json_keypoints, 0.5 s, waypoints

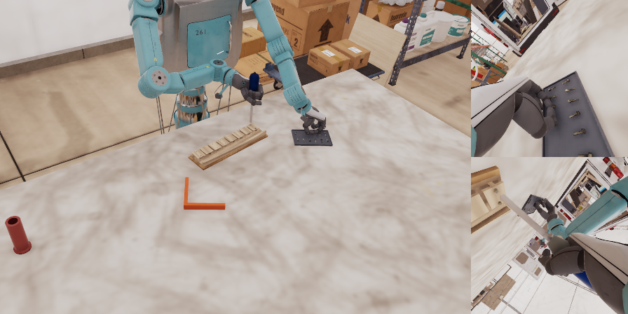R 486 -13 172, 94 -34 -5, 34 94 -2, 0, tips 37 63 103, 19 34 73, 5 33 72. L 582 209 -1, 0 0 -100, -20 -98 0, 0, tips 18 -40 107, 19 -53 108, 6 -43 74. Base. Camera 1548 -922 1060, -61 47 -64, 57 82 6
{"right": {"points": [372.8, 27.4, 178.2, 482.3, -22.4, 172.4, 489.0, -3.6, 171.9], "thumb": [36.8, 63.2, 102.7], "index": [19.3, 33.7, 73.2], "middle": [5.1, 32.7, 72.2]}, "left": {"points": [581.7, 209.0, 119.4, 580.0, 199.0, -0.6, 584.1, 218.6, -0.6], "thumb": [17.8, -39.9, 107.0], "index": [19.4, -53.2, 108.3], "middle": [6.2, -43.5, 74.0]}, "base": [0.0, 0.0, 0.000]}

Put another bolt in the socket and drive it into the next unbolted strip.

{"right": {"points": [373.0, 27.5, 179.3, 482.5, -22.4, 172.7, 489.2, -3.5, 172.2], "thumb": [34.5, 65.6, 102.0], "index": [21.6, 45.9, 54.5], "middle": [5.5, 43.8, 56.3]}, "left": {"points": [581.7, 208.8, 117.6, 579.7, 198.6, -2.4, 583.8, 218.2, -2.4], "thumb": [17.9, -41.7, 104.9], "index": [19.4, -50.1, 106.2], "middle": [6.3, -43.6, 68.9]}}
